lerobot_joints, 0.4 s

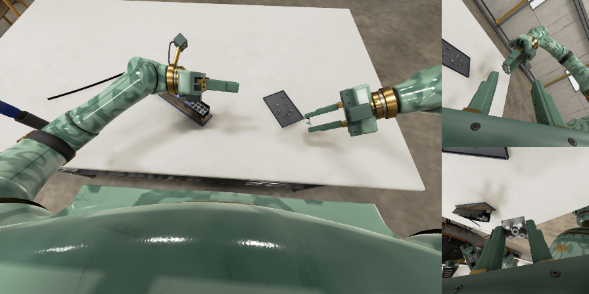R joints 97 82 -103 120 -65 59 49, 396 -236 126, -1 77 -64, -79 -40 -47, 30. L joints 48 39 -49 115 129 -46 -5, 438 -8 199, -1 -100 -7, -73 -4 68, 46. Torso joints 238. Base. Camera 165 3 486, 36 2 -93, 7 -100 0
{"right_j1.pos": 96.9, "right_j2.pos": 82.4, "right_j3.pos": -103.4, "right_j4.pos": 119.8, "right_j5.pos": -65.1, "right_j6.pos": 59.2, "right_j7.pos": 49.0, "right_grip.pos": 27, "left_j1.pos": 47.7, "left_j2.pos": 38.7, "left_j3.pos": -49.1, "left_j4.pos": 114.5, "left_j5.pos": 128.9, "left_j6.pos": -45.8, "left_j7.pos": -5.3, "left_grip.pos": 42, "t1.pos": 238.1, "forward.pos": 0.0, "left.pos": 0.0, "turn_left.pos": 0.0}

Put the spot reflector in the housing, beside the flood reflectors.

{"right_j1.pos": 89.7, "right_j2.pos": 71.2, "right_j3.pos": -100.9, "right_j4.pos": 117.3, "right_j5.pos": -30.1, "right_j6.pos": 45.5, "right_j7.pos": 26.7, "right_grip.pos": 24, "left_j1.pos": 45.0, "left_j2.pos": 36.0, "left_j3.pos": -48.2, "left_j4.pos": 114.0, "left_j5.pos": 129.5, "left_j6.pos": -43.6, "left_j7.pos": -7.7, "left_grip.pos": 42, "t1.pos": 237.1, "forward.pos": 0.1, "left.pos": 0.0, "turn_left.pos": 0.0}
